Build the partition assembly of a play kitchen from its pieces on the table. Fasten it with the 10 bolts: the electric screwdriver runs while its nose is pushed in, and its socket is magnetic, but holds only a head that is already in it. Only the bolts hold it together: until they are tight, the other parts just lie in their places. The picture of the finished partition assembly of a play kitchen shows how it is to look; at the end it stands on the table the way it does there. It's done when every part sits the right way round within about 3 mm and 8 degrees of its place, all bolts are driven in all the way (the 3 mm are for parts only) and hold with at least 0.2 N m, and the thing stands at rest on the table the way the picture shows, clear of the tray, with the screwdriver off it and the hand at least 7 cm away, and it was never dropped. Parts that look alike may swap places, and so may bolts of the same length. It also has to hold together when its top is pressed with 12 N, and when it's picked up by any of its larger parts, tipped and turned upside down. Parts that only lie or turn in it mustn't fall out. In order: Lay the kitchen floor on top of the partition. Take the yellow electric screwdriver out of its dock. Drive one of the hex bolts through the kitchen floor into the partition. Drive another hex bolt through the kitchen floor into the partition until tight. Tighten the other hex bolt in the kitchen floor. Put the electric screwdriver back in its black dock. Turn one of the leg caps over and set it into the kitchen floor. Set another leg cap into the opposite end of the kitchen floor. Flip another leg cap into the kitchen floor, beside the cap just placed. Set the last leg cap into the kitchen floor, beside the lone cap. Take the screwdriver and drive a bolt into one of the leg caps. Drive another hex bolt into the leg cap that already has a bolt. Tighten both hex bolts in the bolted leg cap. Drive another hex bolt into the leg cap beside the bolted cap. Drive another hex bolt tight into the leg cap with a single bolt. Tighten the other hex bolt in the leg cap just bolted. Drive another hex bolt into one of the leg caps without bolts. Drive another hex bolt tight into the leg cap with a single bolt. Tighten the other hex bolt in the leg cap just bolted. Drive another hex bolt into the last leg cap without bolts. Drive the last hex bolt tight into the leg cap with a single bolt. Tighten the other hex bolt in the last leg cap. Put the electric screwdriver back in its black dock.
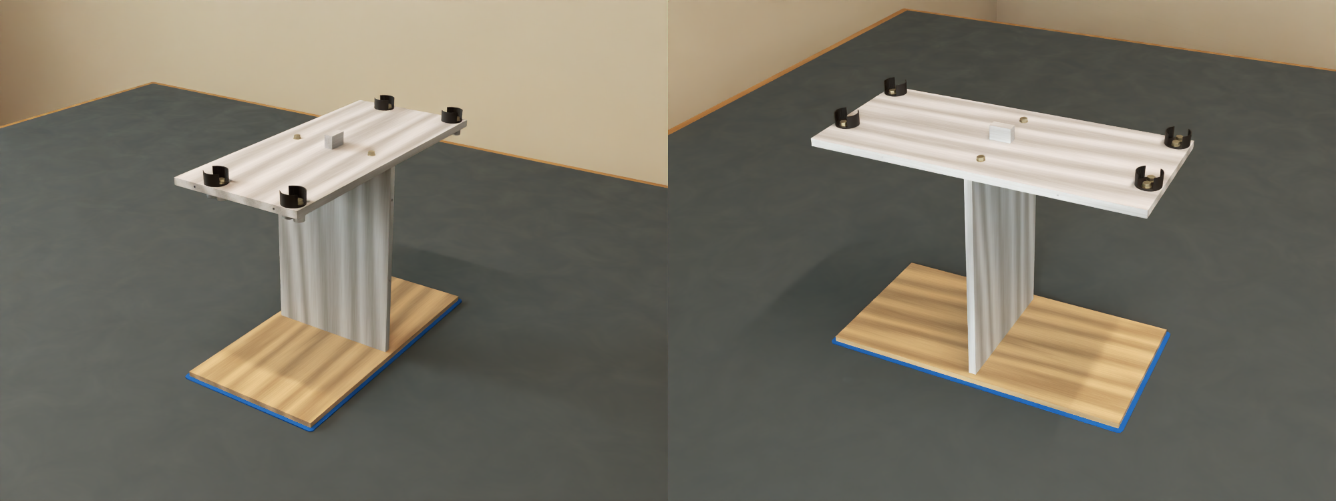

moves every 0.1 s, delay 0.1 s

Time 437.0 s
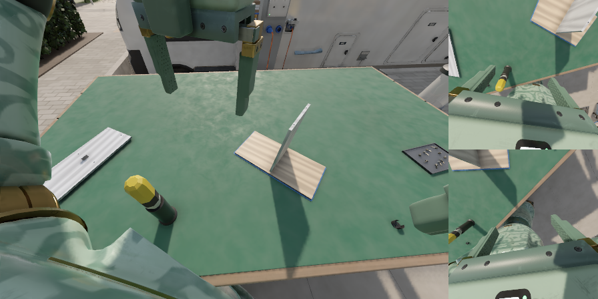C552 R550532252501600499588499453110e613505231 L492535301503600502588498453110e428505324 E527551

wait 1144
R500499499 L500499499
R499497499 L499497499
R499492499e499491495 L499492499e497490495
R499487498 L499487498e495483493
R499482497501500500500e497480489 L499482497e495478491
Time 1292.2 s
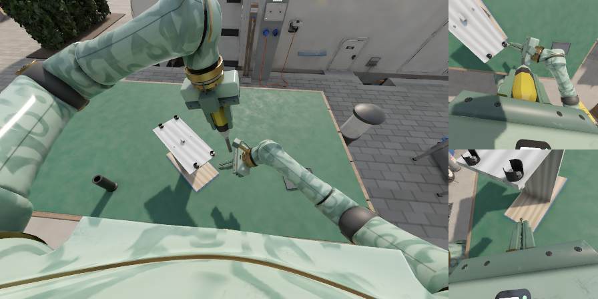C557 R497638321420560509511500599002e587605259 L499576318523597501597478491033e419547315 E505557

R519457490501499518500 L499499499500500500500
R517461490501500516500
R513467491501500513500
R508475494501500510500
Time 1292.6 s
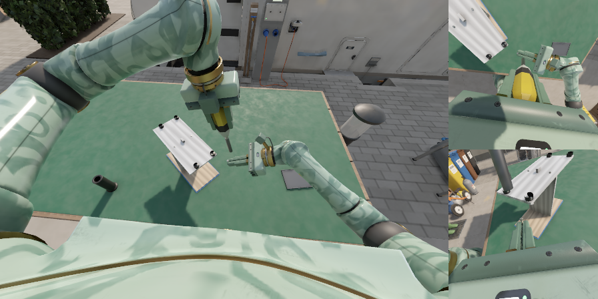C557 R505622317409540510511501599002e596603252 L498577318523597501597477490033e418547315 E505557

R505484497501499506500
R502493499
R500498499500500501500 L500498500
hold
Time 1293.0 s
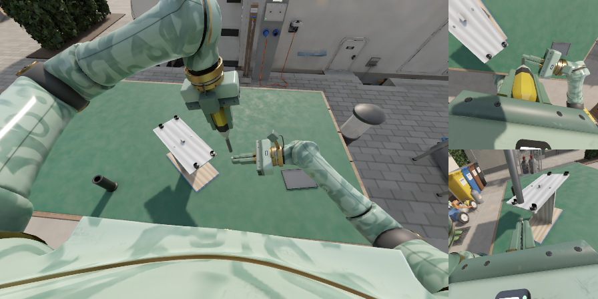C557 R507617316406534509510501600002e598603250 L498577318523597501597477490033e419547315 E505557

hold
R500499500
hold
hold
hold
L500499499
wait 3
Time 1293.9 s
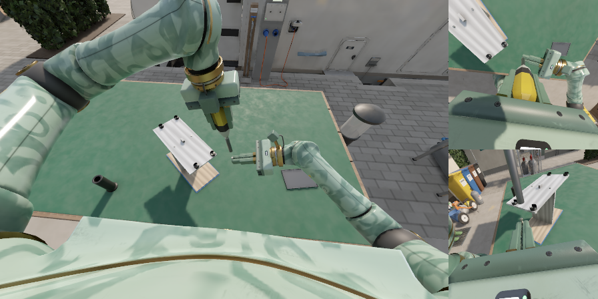C557 R507616316406533509510501599002e598603251 L498576318523597501597477490033e419547315 E505557

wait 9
L500500499
L500504498
L501509496e501511499
L501513495
L502513495
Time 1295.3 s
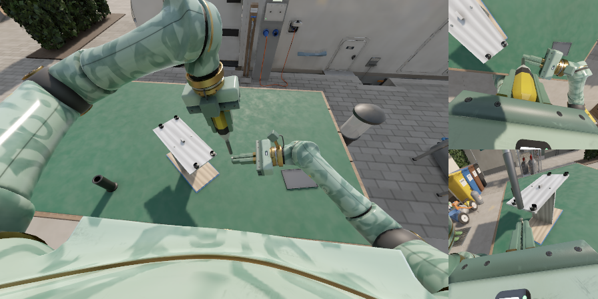C557 R507616316406533509510501599002e598603251 L499579317523597501597477490033e419549315 E505557

L501509497
L501505499
L501503500
L501503500
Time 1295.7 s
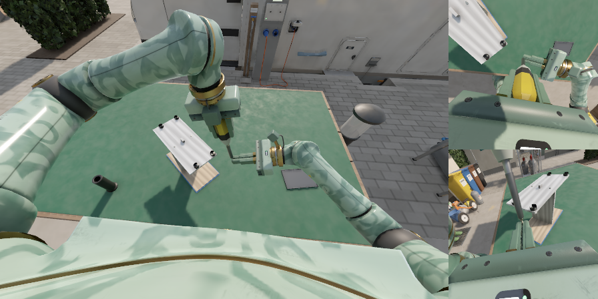C557 R507616316406533509510501599002e598603251 L499584316523597501597477491033e419553314 E505557

L500503500
L500503500
L500504500
L501505500
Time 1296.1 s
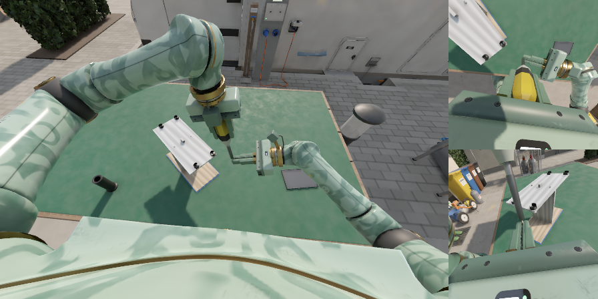C557 R507617316406534509510501599002e598603251 L500584316523597501597477490033e419554314 E505557

L501505499
L501505498
L501505499
L501505499
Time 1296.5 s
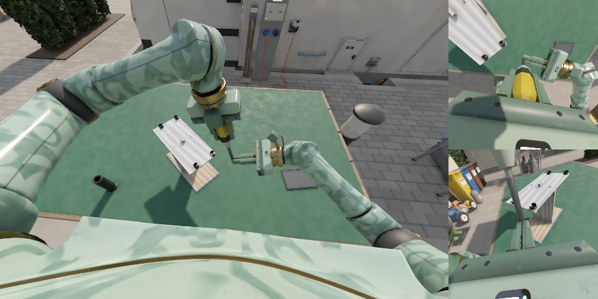C557 R507617316407534509510501599001e598603251 L500586316523597501597477490033e419554314 E505557

hold
L500502499
hold
hold
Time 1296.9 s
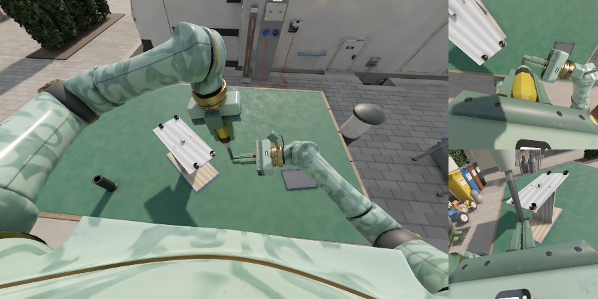C557 R507617316406534509510501599002e598603251 L500586316523597501597477491033e419555314 E505557

L501501499
L501500499
L501498499
L501497499
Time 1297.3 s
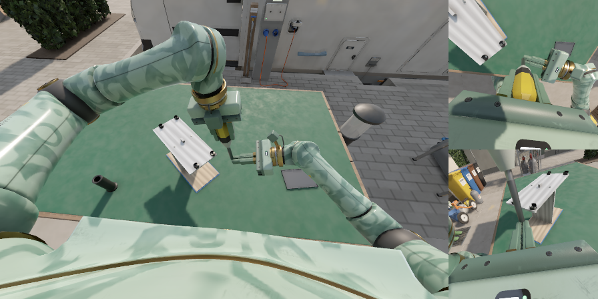C557 R507617316406534510510501599002e598603251 L500586316522597501597478491033e420554314 E505557

hold
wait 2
L500500499
hold
hold
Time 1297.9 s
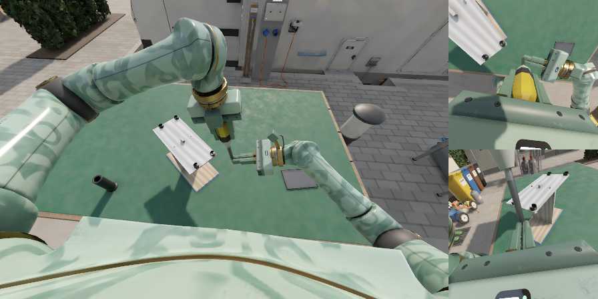C557 R507616316406534509510501599002e598603251 L500585316522598501597478490033e420553314 E505557

hold
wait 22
R500499499500500500514
R500499499500500500508 L500499499
hold
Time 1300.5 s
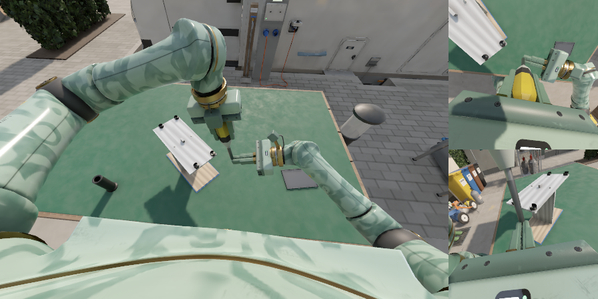C557 R507616316406534509510501599013e598603250 L500585316523597501597478490033e419554314 E505557

hold
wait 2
L499498499
hold
L499499500
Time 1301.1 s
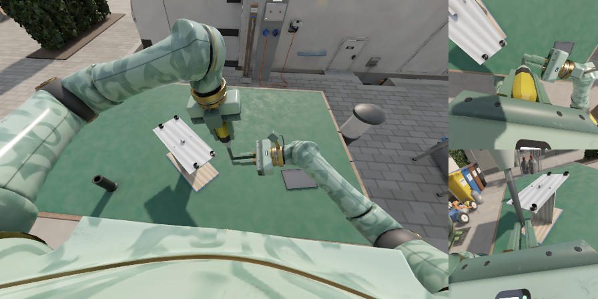C557 R507616316406534509510501599009e598603250 L500585315523597501597477490033e419554314 E505557

L500498500
L500497500
R504498500 L499494500
R508496500 L496491500
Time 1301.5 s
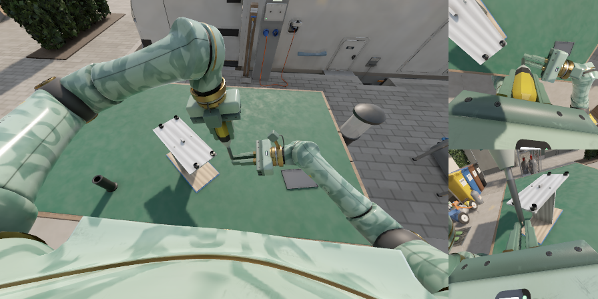C557 R507616316406534509510501599009e598603250 L499585316523597501597477490033e419553314 E505557

R513496504 L490488500500500502500e494492500
R515498509 L483488499501500504500
R512503519 L475493498501500506500
R508508529 L468498497501500508500
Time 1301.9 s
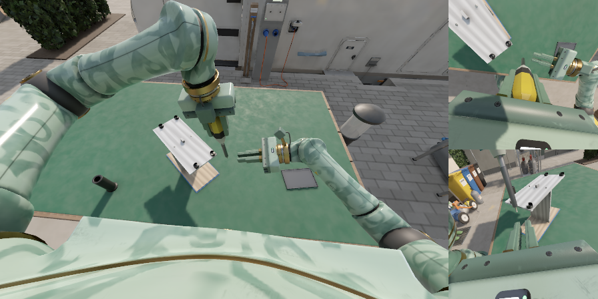C557 R513616320406534509510501599009e600601252 L493581316518598502598482490033e415548314 E505557

R502514537 L463501497500500508500
R497519540500500499500 L462502497500500509500e477491491
R490525539500500496500 L467503497501500508500
R484530535500501492500 L475504498501500507500
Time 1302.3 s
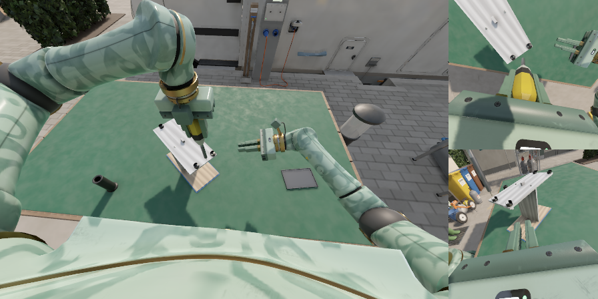C557 R513622334406534509510501600009e594601261 L480582315508600503599493490032e407546311 E505557

R478535524499501488500 L484505499
R473537513499501485500 L492504499500500502500
R471538501499501482500 L497502499
R470538491499501481500 L499499499500500501500
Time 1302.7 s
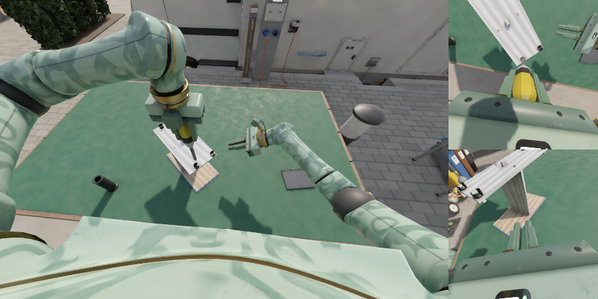C557 R501639343415552508510501600009e578600274 L474585314502600504600498490033e403545309 E505557

R472537483499501481500
R474536479499500481500
R476534476499500482500
R478532474499501484500
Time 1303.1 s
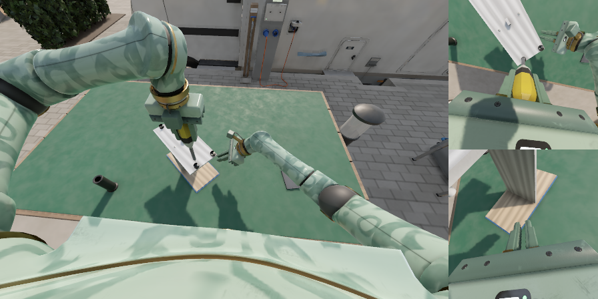C557 R491653336430571507510500600009e572600275 L474585314502600503600499490033e403545309 E505557

R481528477499501487500
R484522484499500490500
R489514492
R495507497500500498500
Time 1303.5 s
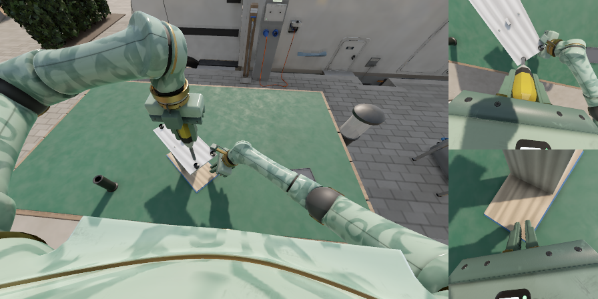C557 R483664328443582506511500599009e563602274 L474585314502600503600498490033e403545309 E505557

R499505499500500499500
R499507499
R499507499
R499505499 L500499500
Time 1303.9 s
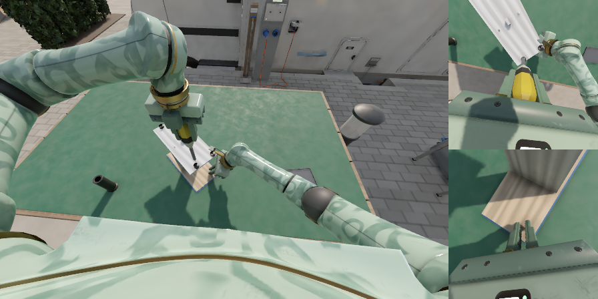C557 R482667328443582506510500599009e562602274 L474585314502600503600498490033e403545309 E505557

R500504499
R500503500
R500502500
R500501500
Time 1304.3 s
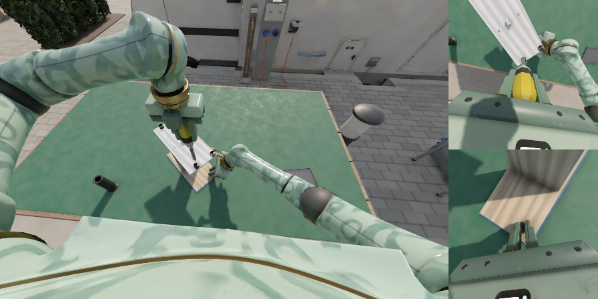C557 R482668328443582506510500599009e561602274 L474585314502600503600498490033e403545309 E505557

R500501499
hold
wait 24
L500500498
L500502496
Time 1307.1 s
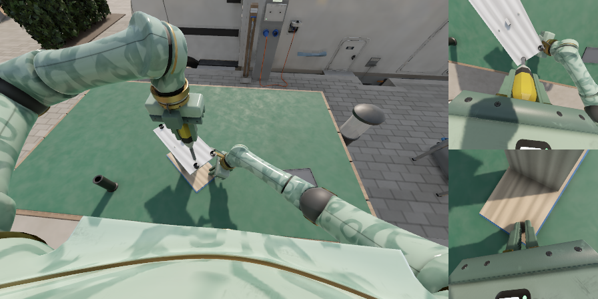C557 R482668328443582506511500599009e561602274 L474585314502600504600498490033e403545309 E505557

L499505493
L498508492
L498509492
L499507495
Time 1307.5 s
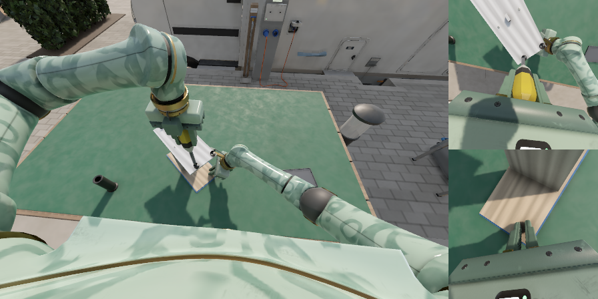C557 R482668328443582506511500599009e561602274 L473588311502600504600498490033e402547308 E505557

L500504498
L501502500
hold
L500499499
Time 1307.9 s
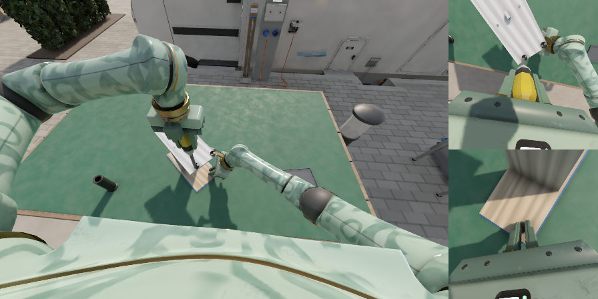C557 R482668328443582506511500599009e561602274 L473590311502600503600498490033e402548308 E505557

L500499498
L499499498
hold
L499499500
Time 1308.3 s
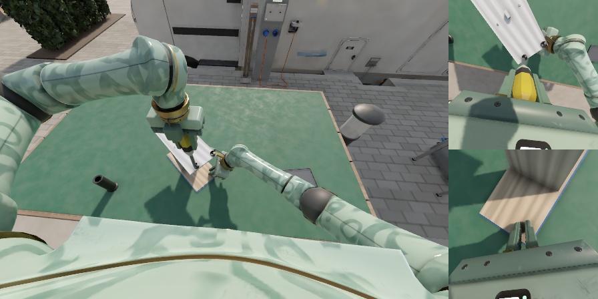C557 R482668328443582506511500599009e561602274 L473590311502600504600498490033e402548308 E505557

L500500501
L501500501
hold
hold
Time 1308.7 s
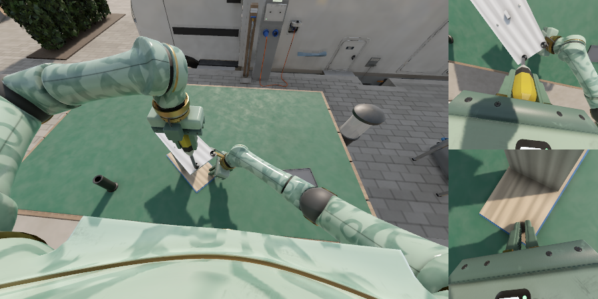C557 R482668328443582506511500599009e561602274 L473590311502600503600498490033e402548308 E505557

L500500499
L500501499
L500501499
hold
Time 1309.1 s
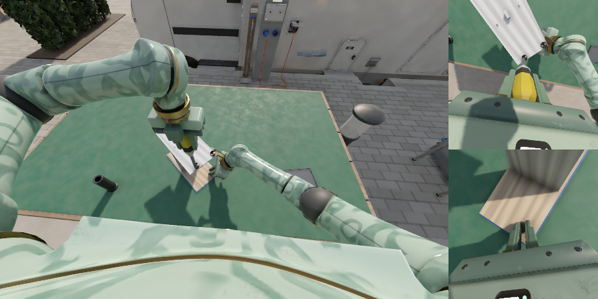C557 R482668328443582506511500599009e561602274 L474591311502600504600498490033e402549308 E505557

L500499499
hold
hold
hold
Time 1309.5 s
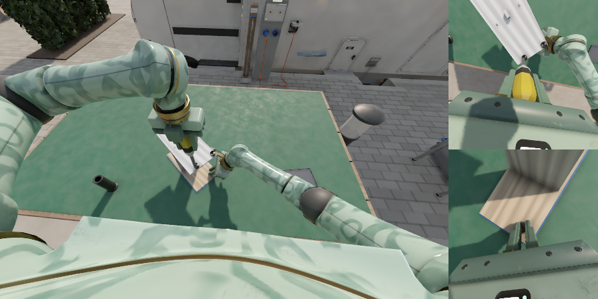C557 R482668328443582506511500599009e561602274 L474591311502600503600498490033e402549308 E505557

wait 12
L500498500
hold
L499499500
L499500499
L499500499
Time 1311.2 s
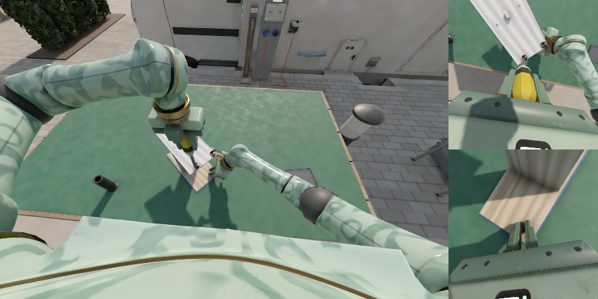C557 R482668328443582506511500599009e561602274 L473591311502600503600498490033e402549308 E505557

hold
L499499500
hold
L500499501
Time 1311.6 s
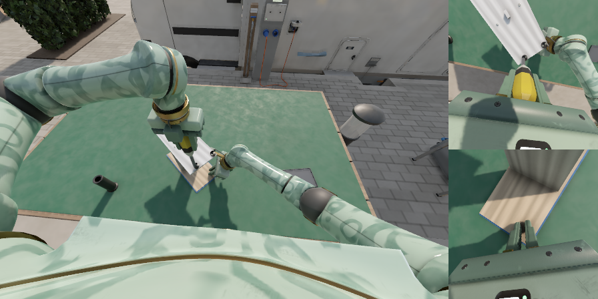C557 R482668328443582506511500599009e561602274 L473591311502600504600498490033e402549308 E505557

L501500500
L502500499
hold
L500499498
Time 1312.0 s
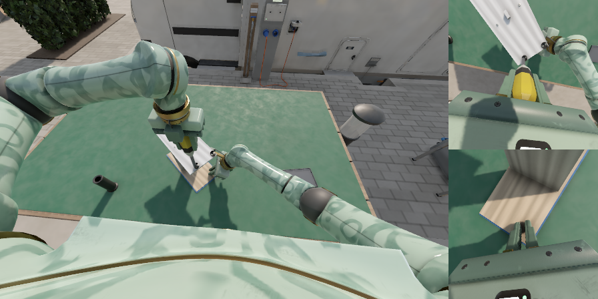C557 R482668328443582506511500599009e561602274 L473592311502600503600498490033e402549308 E505557

L499499499
hold
L500500500
L500500500
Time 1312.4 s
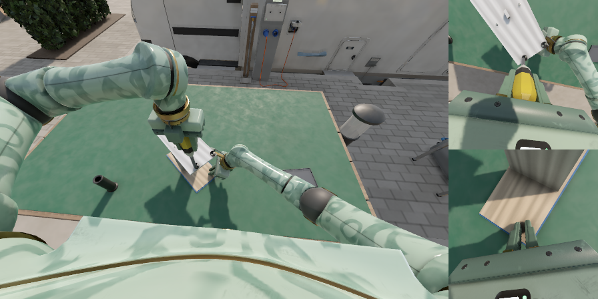C557 R482668328443582506511500599009e561602274 L473592311502600504600498490033e402550308 E505557

hold
hold
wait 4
L499500500
L499501500
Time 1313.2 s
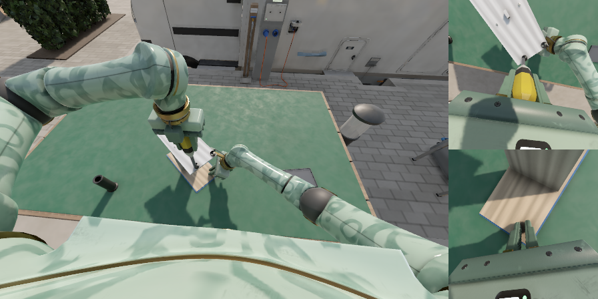C557 R482668328443582506511500599009e560602274 L473592311502600504600498490033e402550308 E505557

L499502500
L500503499
L500503499
hold
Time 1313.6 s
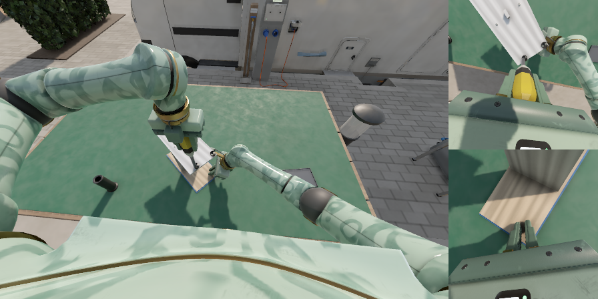C557 R482668328443582506511500599009e560602274 L473592311502600504600498490033e402550308 E505557

L500502500
hold
hold
hold
